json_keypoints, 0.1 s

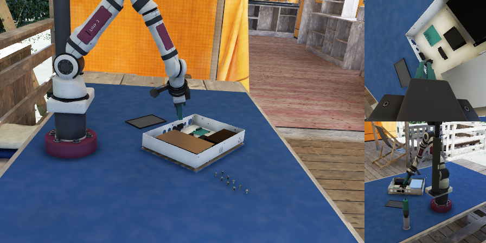R 371 116 98, 14 53 -84, 17 -85 -50, 6. Camera 283 -1167 557, 7 93 -35, 100 -5 8
{"arm": {"points": [354.5, 52.7, 198.5, 368.9, 126.9, 104.4, 373.2, 104.7, 91.2]}}

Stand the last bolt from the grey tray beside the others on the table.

{"arm": {"points": [366.9, 27.8, 194.4, 391.1, 104.9, 104.8, 390.0, 84.0, 90.2]}}
